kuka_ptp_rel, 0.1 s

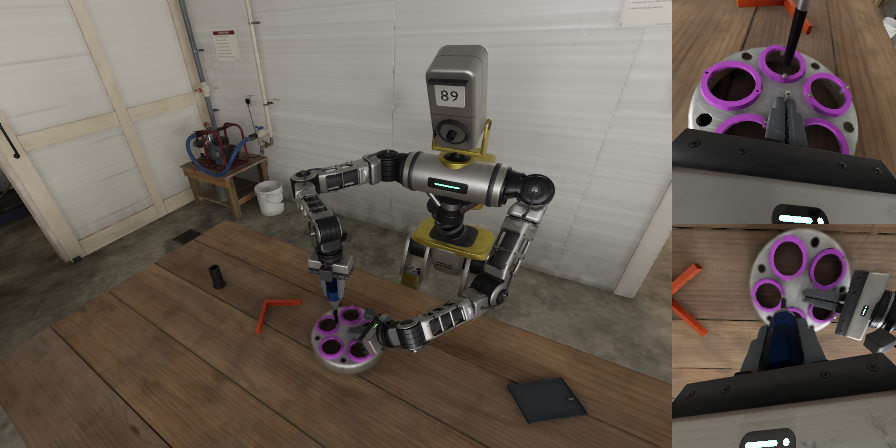R joints 89 39 -86 93 89 -93 39, 481 -175 195, 0 0 -100, -25 97 0, 33. L joints 32 -6 -28 63 65 -71 107, 475 -123 49, -3 -85 -52, -100 4 -1, 2. Torso joints 401. Base. Camera 1021 246 854, -68 -50 -54, -55 83 -7

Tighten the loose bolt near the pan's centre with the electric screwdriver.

R: GRIP(23.3)
L: GRIP(0.0)
